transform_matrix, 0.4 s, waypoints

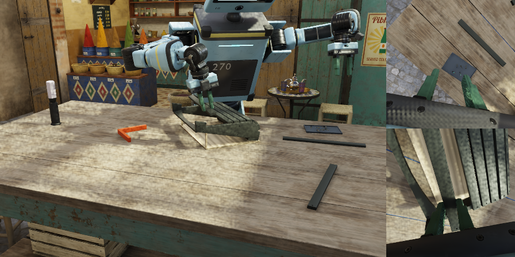R 520 -222 151, -2 22 -98, -8 97 22, 22. L 486 371 254, 26 0 -97, 0 -100 0, 44. Base. Camera 1791 -529 498, -93 18 -32, 20 98 -1
right matrix: -0.997 -0.079 -0.020 0.520 -0.081 0.973 0.216 -0.222 0.003 0.217 -0.976 0.151; gripper: 0.022
left matrix: 0.966 0.005 0.257 0.486 0.006 -1.000 -0.002 0.371 0.257 0.004 -0.966 0.254; gripper: 0.044
base: 0.000 0.000 0.000

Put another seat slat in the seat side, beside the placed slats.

right matrix: -0.998 -0.063 -0.023 0.520 -0.066 0.974 0.217 -0.223 0.009 0.218 -0.976 0.150; gripper: 0.000
left matrix: 0.966 0.001 0.257 0.485 0.002 -1.000 -0.001 0.370 0.257 0.002 -0.966 0.255
base: -0.003 0.015 0.048
